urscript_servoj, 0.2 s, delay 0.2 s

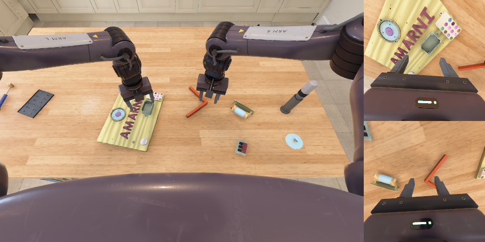R joints 94 22 -115 81 -67 7 -19, 529 -114 112, 0 0 -100, 20 98 0, 53. L joints 92 34 -113 89 -68 2 -11, 509 170 110, 1 -1 -100, 39 -92 1, 83. Torso joints 756. Base. Head 0 62. Camera 121 0 687, 46 0 -89, 0 -100 0
servoj([1.6323, 0.3839, -2.0057, 1.4138, -1.1671, 0.1166, -0.3253]) # right
rq_move(133) # right
servoj([1.6104, 0.5876, -1.9659, 1.5613, -1.1813, 0.0289, -0.1918]) # left
rq_move(64) # left
set_torso([0.756])
set_base([0.000, 0.000, 0.0000])
set_head([-0.0012, 1.0823])

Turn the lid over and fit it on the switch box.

servoj([1.6314, 0.4205, -2.0062, 1.4646, -1.1632, 0.0952, -0.3109]) # right
set_base([0.000, 0.000, -0.0003])
set_head([-0.0005, 1.0795])
